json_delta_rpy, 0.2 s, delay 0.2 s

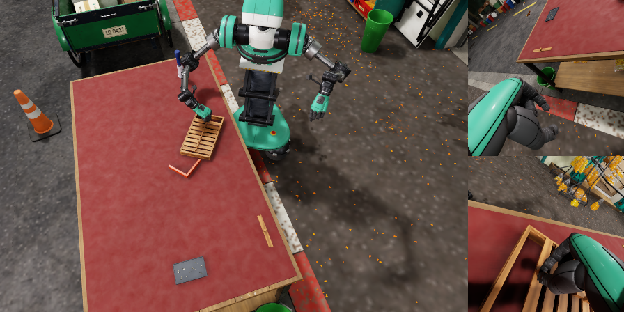R 494 -253 46, 1 4 -100, 9 99 5, 0, tips 15 41 124, 16 53 126, 7 44 65, -10 42 57, -21 41 52. L 541 350 261, 0 -1 -100, -96 26 0, 14, tips 15 -26 124, 15 -67 126, 6 -43 75, -10 -40 66, -21 -39 59. Base. Camera 1740 209 1579, -55 -13 -83, -21 98 -2

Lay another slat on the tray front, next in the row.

{"right": {"position": {"x": 0.2, "y": 2.2, "z": -0.7}}}
